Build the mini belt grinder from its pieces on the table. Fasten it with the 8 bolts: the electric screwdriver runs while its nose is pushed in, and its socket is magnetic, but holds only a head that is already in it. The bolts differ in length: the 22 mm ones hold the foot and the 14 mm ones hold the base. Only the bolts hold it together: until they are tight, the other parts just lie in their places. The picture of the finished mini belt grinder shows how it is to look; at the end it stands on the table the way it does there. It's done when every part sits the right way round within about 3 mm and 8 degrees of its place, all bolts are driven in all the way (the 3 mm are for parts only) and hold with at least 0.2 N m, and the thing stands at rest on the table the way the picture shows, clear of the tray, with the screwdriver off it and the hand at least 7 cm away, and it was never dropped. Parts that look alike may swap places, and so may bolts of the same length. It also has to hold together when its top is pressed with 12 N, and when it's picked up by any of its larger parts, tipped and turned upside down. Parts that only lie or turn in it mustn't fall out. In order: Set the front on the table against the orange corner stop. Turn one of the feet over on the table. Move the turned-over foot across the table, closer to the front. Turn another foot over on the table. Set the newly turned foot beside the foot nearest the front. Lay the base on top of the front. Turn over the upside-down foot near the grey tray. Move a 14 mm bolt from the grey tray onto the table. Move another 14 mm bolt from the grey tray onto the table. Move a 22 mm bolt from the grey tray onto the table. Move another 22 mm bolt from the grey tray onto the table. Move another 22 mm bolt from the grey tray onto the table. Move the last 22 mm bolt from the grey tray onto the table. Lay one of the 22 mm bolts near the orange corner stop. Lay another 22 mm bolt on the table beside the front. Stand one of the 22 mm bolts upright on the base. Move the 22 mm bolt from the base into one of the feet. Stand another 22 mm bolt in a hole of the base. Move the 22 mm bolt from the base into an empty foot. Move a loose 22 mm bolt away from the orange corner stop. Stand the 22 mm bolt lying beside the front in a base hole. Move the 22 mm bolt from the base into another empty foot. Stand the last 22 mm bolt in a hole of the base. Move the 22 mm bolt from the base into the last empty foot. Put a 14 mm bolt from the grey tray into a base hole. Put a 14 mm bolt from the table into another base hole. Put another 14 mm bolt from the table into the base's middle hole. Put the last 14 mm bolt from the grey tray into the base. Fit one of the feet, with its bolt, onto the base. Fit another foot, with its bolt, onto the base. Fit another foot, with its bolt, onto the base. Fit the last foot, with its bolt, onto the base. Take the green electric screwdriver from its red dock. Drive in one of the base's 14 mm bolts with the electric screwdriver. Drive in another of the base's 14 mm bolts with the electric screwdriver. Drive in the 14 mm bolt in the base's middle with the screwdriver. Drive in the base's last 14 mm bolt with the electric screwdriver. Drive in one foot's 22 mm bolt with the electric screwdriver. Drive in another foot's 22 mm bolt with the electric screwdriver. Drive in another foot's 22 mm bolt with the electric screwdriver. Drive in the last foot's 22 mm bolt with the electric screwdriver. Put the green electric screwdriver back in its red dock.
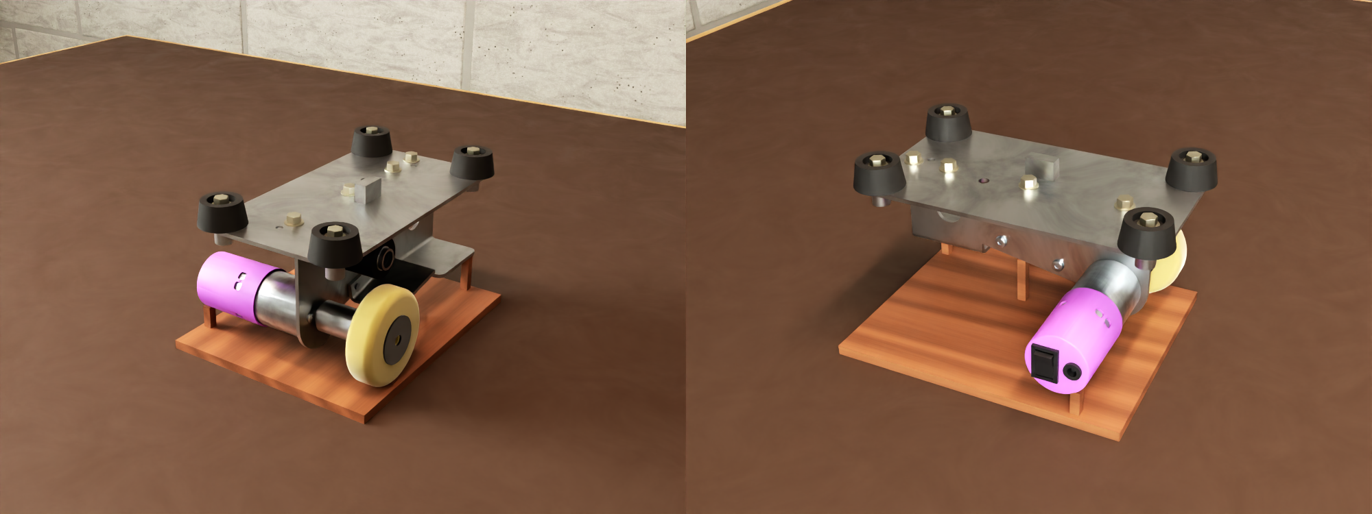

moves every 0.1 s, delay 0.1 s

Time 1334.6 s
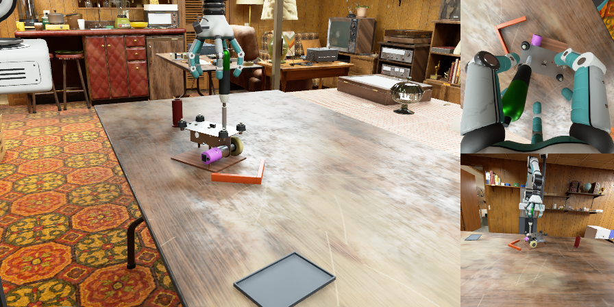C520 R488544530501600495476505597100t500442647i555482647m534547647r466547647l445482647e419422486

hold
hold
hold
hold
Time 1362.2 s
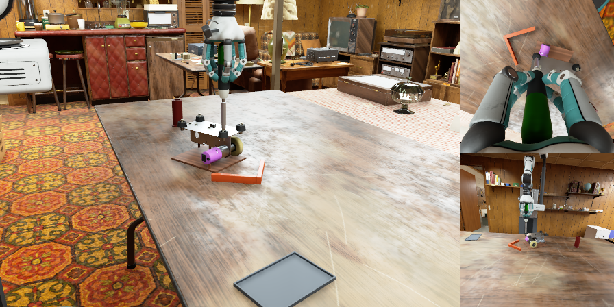C520 R494545516499600501476499597025t500478647i520501645m505519645r483511646l482488646e422421480

hold
R499502499
R499504499
hold
R499503498
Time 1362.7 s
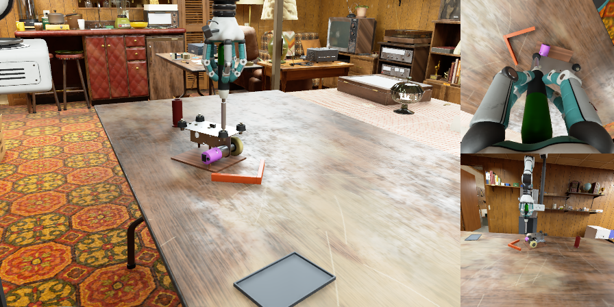C520 R494545516498600501476499597025t500478647i520501645m505519645r483511646l482487646e422421480

R499503498i480502489l526507484
R499504498
hold
R499504498
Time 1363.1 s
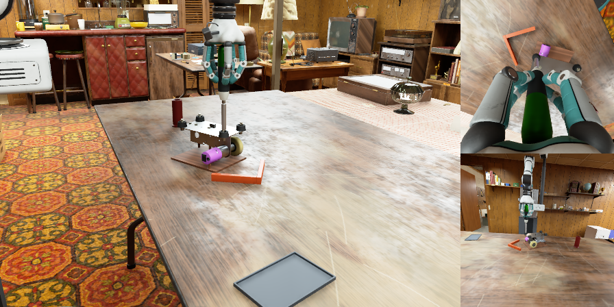C520 R495546516499600501476499597025t500479647i520501645m505519645r483511646l482487646e422422480

R498505498
hold
R498504499
Ri477500487m493479487r521484485l521515486
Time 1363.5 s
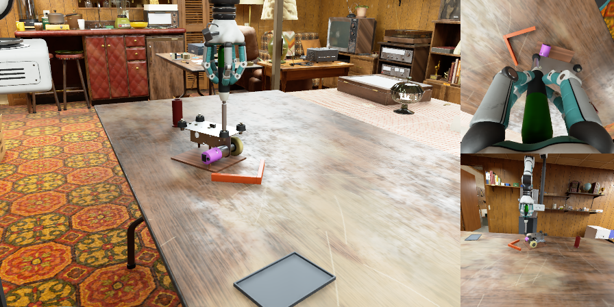C520 R495546516499600501476499597025t500479647i520501645m505519645r483511646l483487646e422422480

R499505498
hold
Ri477502486m491479486r519483485l522512485
Ri476502486
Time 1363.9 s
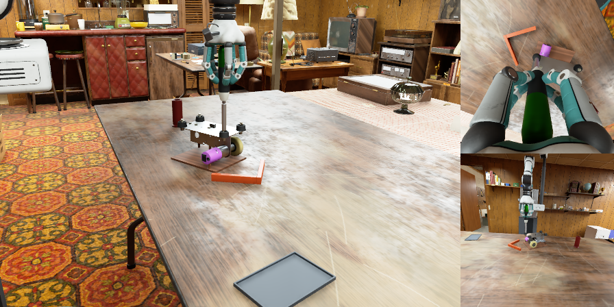C520 R495546516499600501476499597024t500479647i520499646m507518646r485512646l482490646e423422480

hold
R497506499m490479487l522512486
R497506499
Ri476502486r518483485
